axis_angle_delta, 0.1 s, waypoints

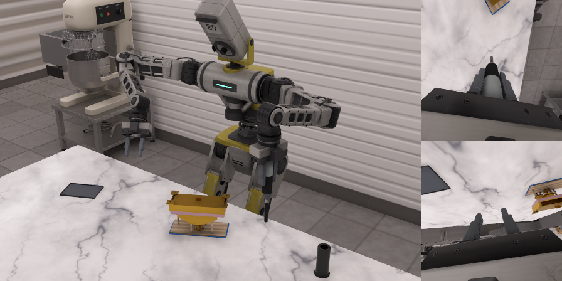R 440 -191 176, 58 34 -74, -50 86 0, 42. L 477 441 286, 0 -1 -100, -97 26 0, 31. Base. Camera 1643 1178 1031, -71 -58 -41, -63 78 -2

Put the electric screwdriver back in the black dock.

right position: 0.0 -0.3 -0.1; rotation: 0.92 0.38 0.10 0.6
left position: -1.9 8.7 0.0; rotation: 0.09 -0.01 1.00 0.7; gripper: 2.1
base: 0.0 0.0 0.0
